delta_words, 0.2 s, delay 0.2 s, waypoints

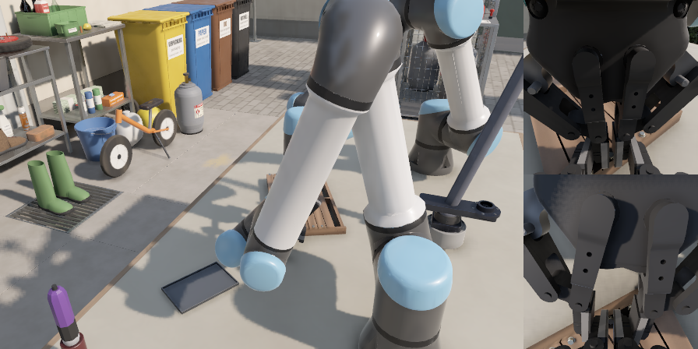R 80 643 958, -1 100 -1, -90 -1 44, 4. L 70 647 943, 50 34 80, 85 0 -53, 31. Camera 1454, -1 47 88, 100 2 0

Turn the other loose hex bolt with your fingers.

R right 5 down 21 away 2 ccw 1 close 4 L left 1 up 1 near 1 cw 1 close 31
